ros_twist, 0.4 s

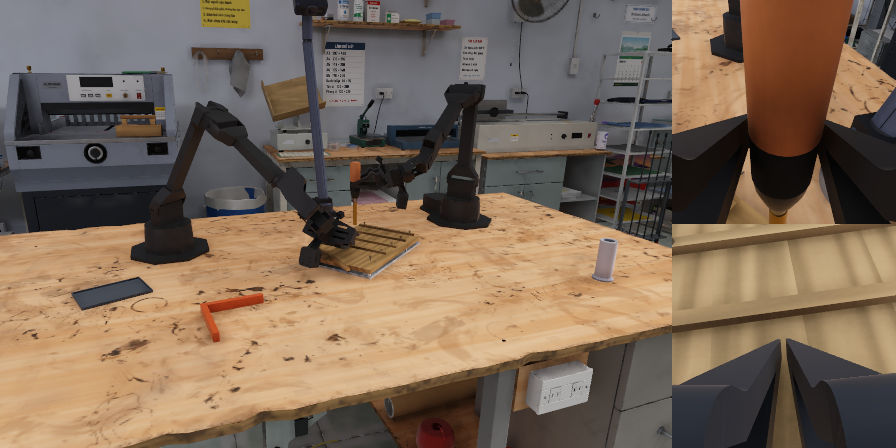R 280 -30 796, -41 62 -67, 84 55 0, 3. L 128 55 929, -30 -91 -30, -95 31 1, 30. Camera 1417 -471 1230, -90 33 -29, 34 94 1

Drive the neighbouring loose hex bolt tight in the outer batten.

right_twist: {linear: {x: 0.001, y: 0.000, z: 0.000}, angular: {x: 0.00, y: 0.00, z: 0.00}}
right_gripper: {position: 0.003}
left_twist: {linear: {x: -0.050, y: 0.057, z: 0.074}, angular: {x: -0.01, y: -0.01, z: 0.04}}
left_gripper: {position: 0.020}
